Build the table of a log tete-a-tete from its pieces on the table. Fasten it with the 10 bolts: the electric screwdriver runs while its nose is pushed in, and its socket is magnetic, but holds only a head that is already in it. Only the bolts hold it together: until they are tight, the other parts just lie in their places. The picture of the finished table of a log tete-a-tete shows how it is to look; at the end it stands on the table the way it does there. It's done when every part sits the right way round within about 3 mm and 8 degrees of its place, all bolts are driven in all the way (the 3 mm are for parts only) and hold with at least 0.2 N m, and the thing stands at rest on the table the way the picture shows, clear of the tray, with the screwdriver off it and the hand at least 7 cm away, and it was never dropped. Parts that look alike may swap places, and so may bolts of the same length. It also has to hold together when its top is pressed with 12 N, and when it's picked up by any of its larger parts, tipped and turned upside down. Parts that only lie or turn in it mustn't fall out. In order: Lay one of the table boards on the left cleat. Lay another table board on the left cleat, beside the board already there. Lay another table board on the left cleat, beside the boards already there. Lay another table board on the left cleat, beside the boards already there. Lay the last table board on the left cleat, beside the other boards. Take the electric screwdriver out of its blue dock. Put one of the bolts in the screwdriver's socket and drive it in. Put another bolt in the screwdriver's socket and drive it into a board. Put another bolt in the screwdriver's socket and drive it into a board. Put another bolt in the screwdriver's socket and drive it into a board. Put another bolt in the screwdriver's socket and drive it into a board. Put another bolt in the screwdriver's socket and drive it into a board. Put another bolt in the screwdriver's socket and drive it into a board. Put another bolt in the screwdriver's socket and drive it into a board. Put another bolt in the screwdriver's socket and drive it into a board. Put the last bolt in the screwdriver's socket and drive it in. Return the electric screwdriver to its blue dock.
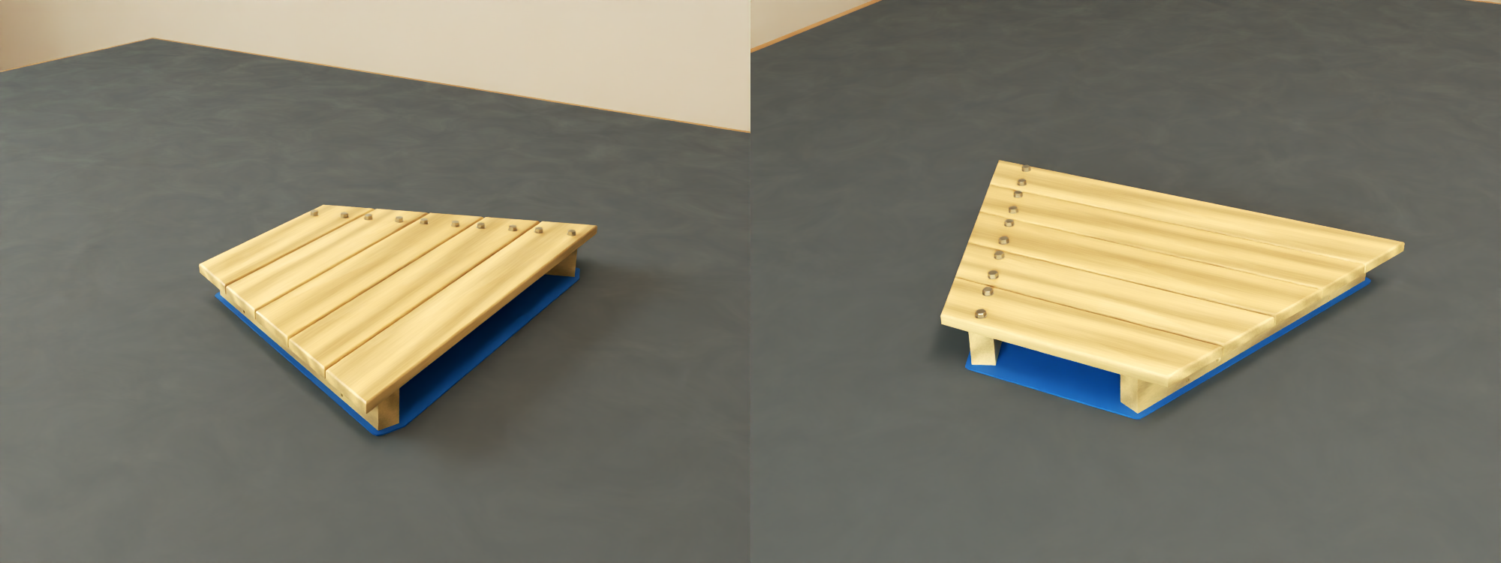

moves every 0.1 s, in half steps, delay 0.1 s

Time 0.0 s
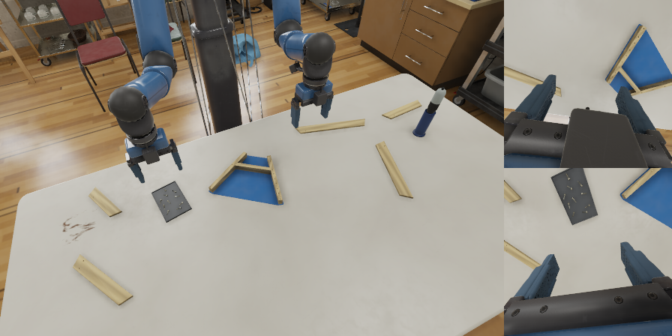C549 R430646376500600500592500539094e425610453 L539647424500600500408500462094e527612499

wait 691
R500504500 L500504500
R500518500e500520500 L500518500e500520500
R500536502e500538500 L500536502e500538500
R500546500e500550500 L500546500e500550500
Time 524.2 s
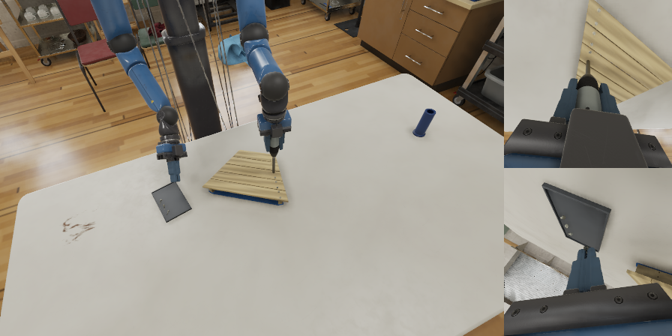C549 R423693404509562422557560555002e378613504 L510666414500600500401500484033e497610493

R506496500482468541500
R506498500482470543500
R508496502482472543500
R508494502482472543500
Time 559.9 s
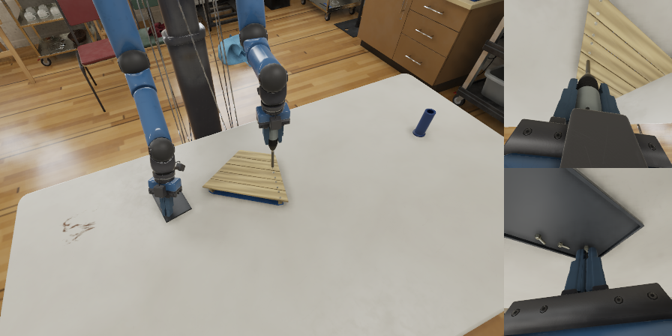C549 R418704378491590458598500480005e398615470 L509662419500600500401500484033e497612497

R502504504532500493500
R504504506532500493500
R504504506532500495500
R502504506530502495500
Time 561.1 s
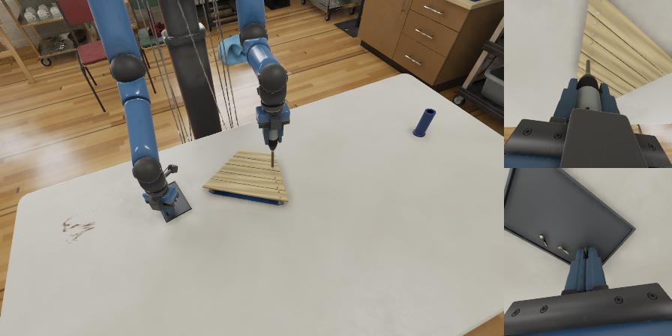C549 R419705380500600500598500480005e401608448 L509663419500600500401500484033e497612498

hold
hold
hold
hold
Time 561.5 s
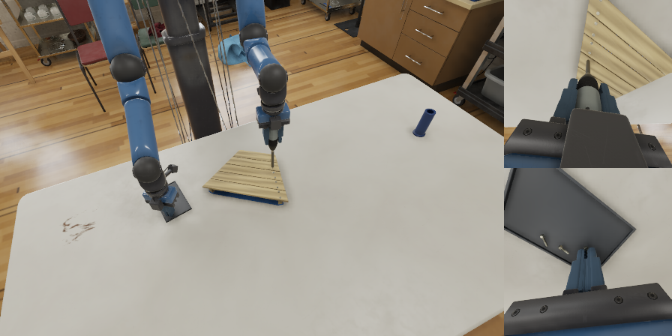C549 R419705380500600500598500480002e401608448 L509663419500600500401500484033e497612497

hold
hold
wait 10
R500498500 L500500500
R500492500 L500502500
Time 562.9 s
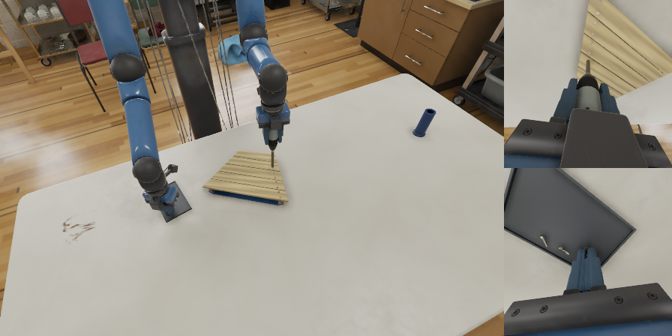C549 R419705380500600500598500480002e401608448 L509663419500600500401500484033e497612497

R500480500498496500500 L500504500
R500472502496492500500 L500506502
R502472504492484500500 L500506502
R502478506488474501500 L500508502
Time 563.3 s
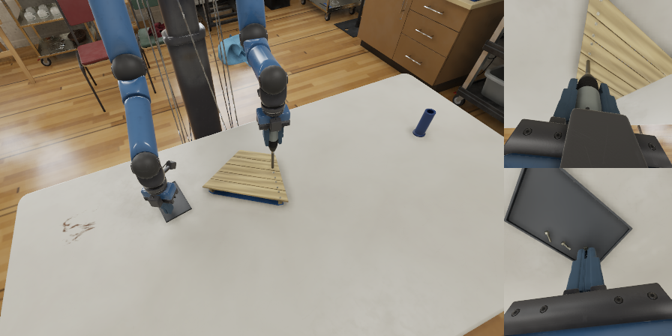C549 R419701380500600498599500484002e401610452 L509664419500600500401500484033e497612497

R504488508484462503500 L500510502
R506494510480454503500 L500512502
R506498510478452505500
R507498512478452507500
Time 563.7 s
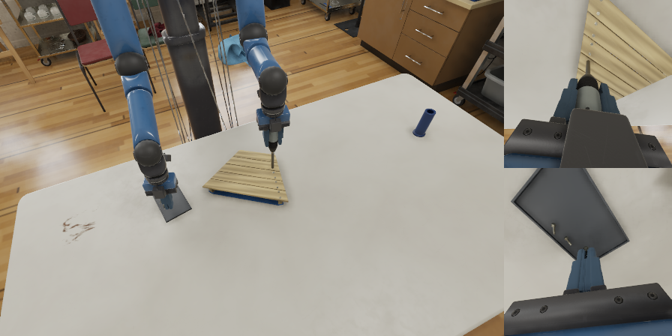C549 R420698383501599485599501515002e399613462 L509665419500600500401500484033e497612497

R507496512478452509500
R507496512478452509500 L500508502
R507496512478452511500 L500508500
R507496512477452515500
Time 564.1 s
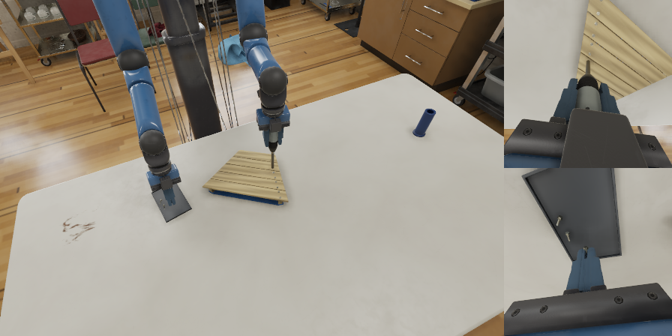C549 R422698385503595469586513549002e396615474 L509665419500600500401500484033e497612497

R507496512477454517500 L500510500
R507494512477456517500
R506494510477456519500
R506496510477456521500
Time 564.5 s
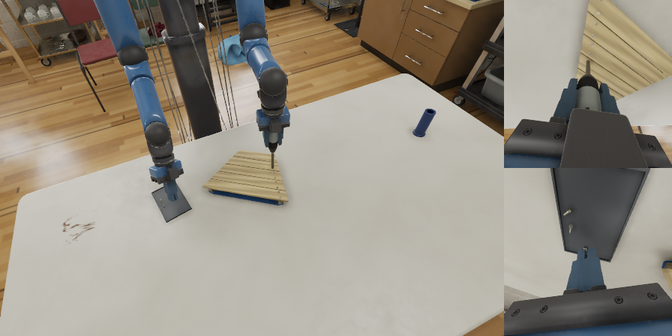C549 R423696388505589454561534572002e392616484 L509665419500600501401500484033e497612497

R507496512477458523500
R507494512475460525500
R507494512475460527500
R507494512475460527500
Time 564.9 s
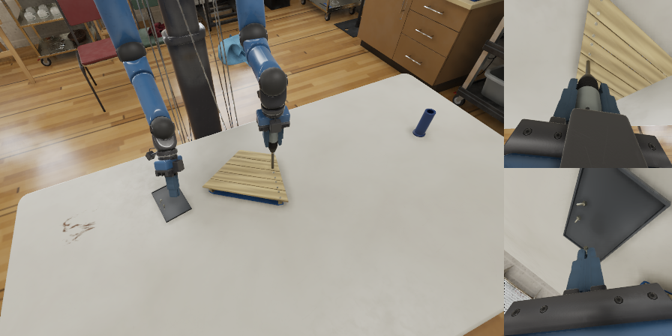C549 R424695391506580440527557578002e389616491 L509665419500600501401500484033e497612497

R507494512475462529500
R507494514475464531500
R507494514476466533500 L500510500
R507494514476468535500
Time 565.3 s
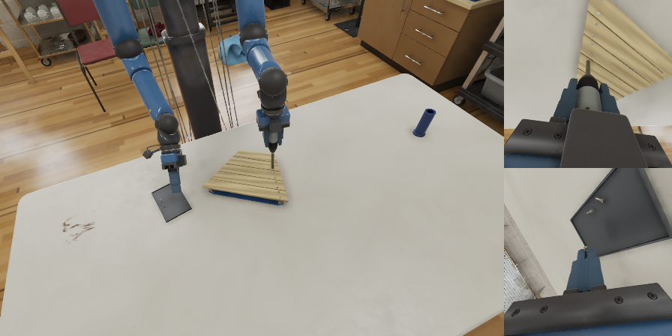C549 R426694394508569428490573568002e385615496 L509665419500600501401500484033e497612497

R509494514476468535500
R509494514474470537500
R507492514474472537500
R505492512474474539500
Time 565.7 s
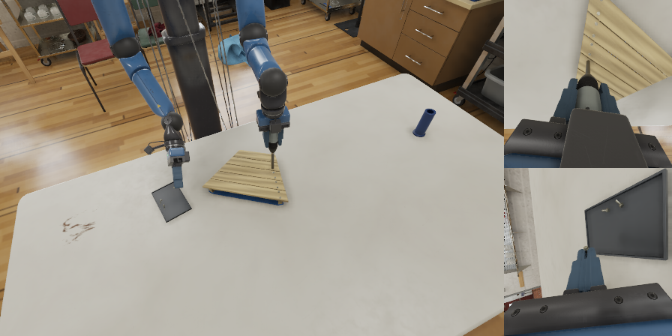C549 R427692398509556417454576546002e382615498 L509665419500600501401500484033e497612497

R505492512474476541500 L500508502
R509492514474476541500
R509492514474478543500
R507490514474480543500
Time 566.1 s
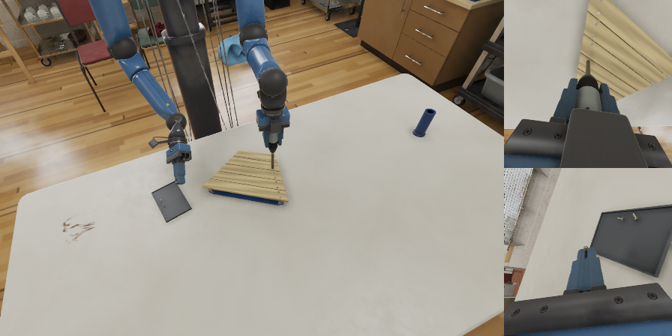C549 R428691401510541409425563520002e380614497 L509665419500600500401500484033e497612497

R507490514474482543500
R507492516474484545500
R507492516474488545500
R507492514474490545500
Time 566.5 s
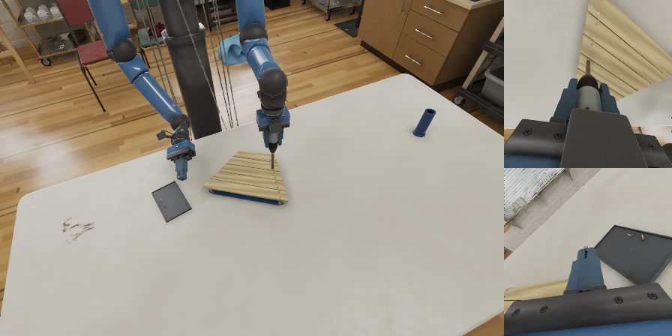C549 R430689405511525404406535499002e380615494 L509666419500600500401500484033e497612497

R507494512476492541500 L500510500
R505494512480492535500
R504496508485494527500
R502498504491498516500 L502508502
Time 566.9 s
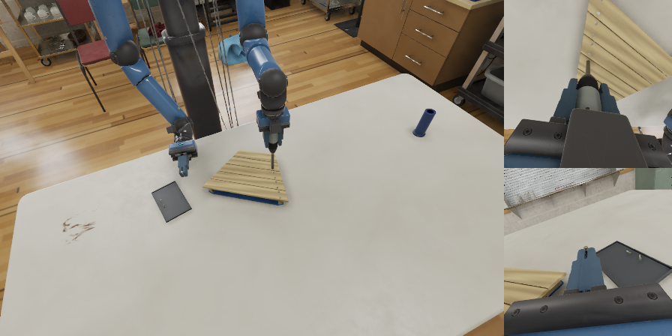C549 R431687408512512401401505488002e383616490 L509666419500600501401500484033e497612497

hold
R502500500500500502500
hold
hold
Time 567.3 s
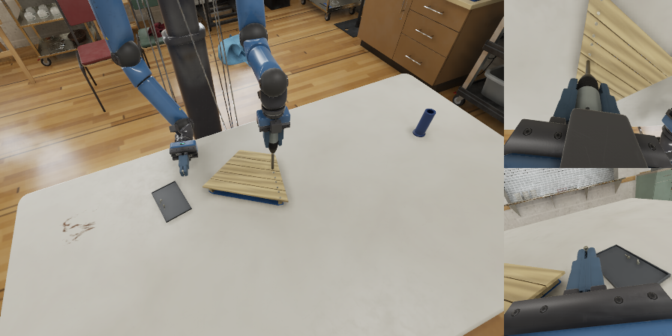C549 R431687408512509401401500488002e385616489 L510666419499600500401499484033e497612497

hold
hold
hold
hold
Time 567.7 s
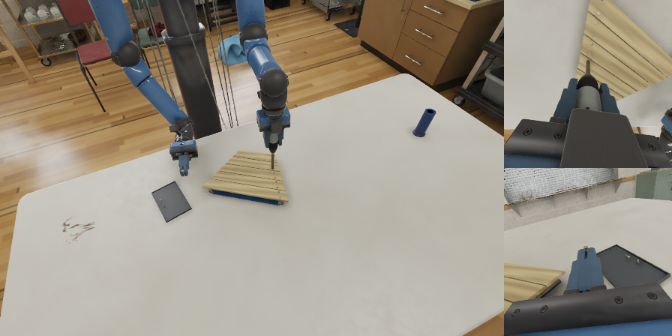C549 R431687408512510401401500488002e385616489 L510666419499600500401499483033e497612497

L500508500
hold
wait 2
L500506502
L500492502
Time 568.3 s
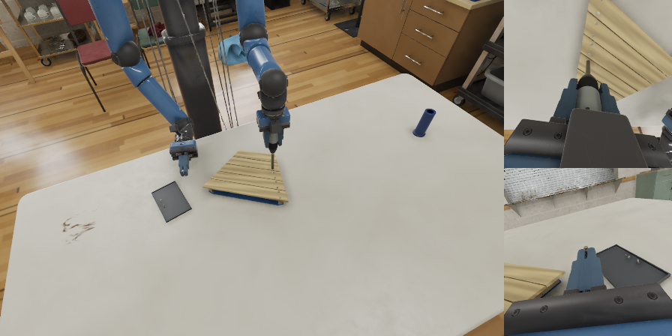C549 R431687408512510401401500488002e385616489 L510666419500600500401500484033e497612497

L498480500
L498482500
hold
L500496502
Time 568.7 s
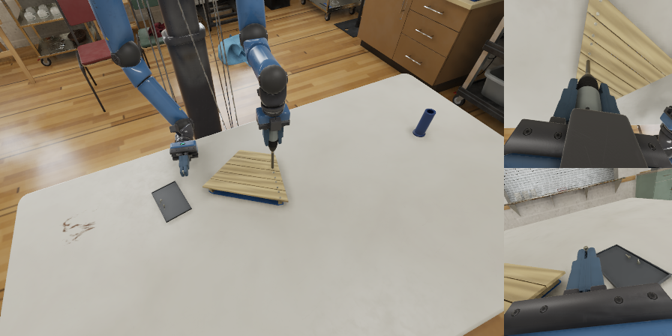C549 R431687408512510401401500488002e385616489 L509663419500600500401500484033e497612497

hold
hold
hold
hold
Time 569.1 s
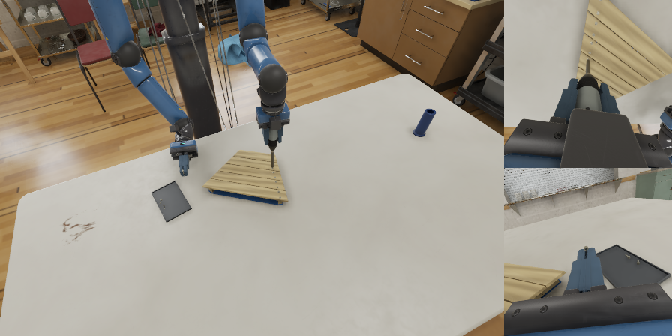C549 R431687408512510401401500488002e385616489 L509663419500600500401500484033e497612497

hold
hold
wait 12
L500496500
L498488500
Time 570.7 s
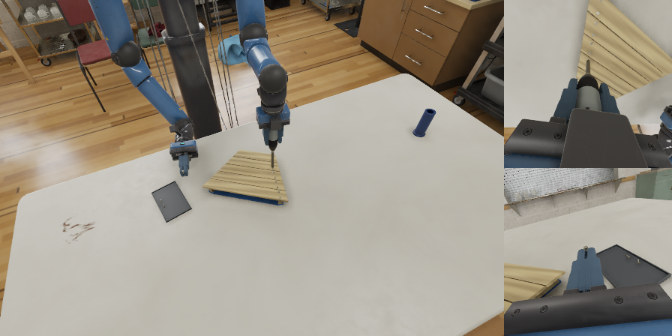C549 R431687408512510401401500488002e385616489 L509663419500600500401500484033e497612497

L492480498
L476476497
L456474494
L434474491
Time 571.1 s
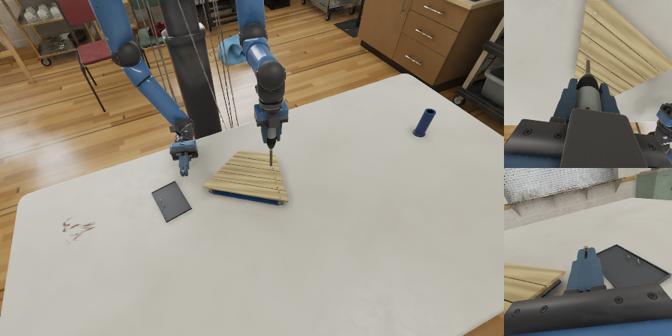C549 R431687408512510401401500488002e385616489 L507660419500600500401500484033e496612497

L417478490
L409482488
L409484488
L409482488
